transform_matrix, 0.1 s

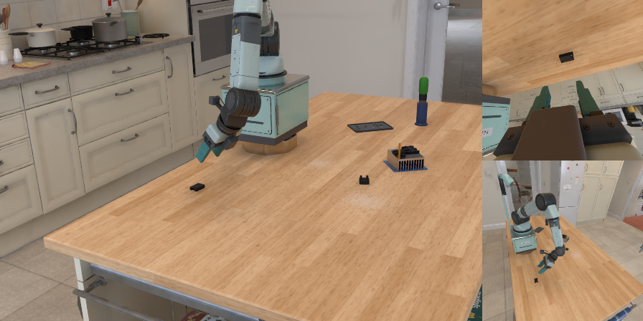R 45 -426 115, -63 13 -76, -20 -98 -1, 52. Camera 955 -1665 642, -51 79 -34, 85 53 -4
matrix: 0.748 -0.196 -0.634 0.045 -0.146 -0.981 0.131 -0.426 -0.647 -0.005 -0.762 0.115; gripper: 0.052

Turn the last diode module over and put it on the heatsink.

matrix: 0.721 -0.149 -0.677 0.022 -0.108 -0.989 0.102 -0.434 -0.684 0.000 -0.729 0.086
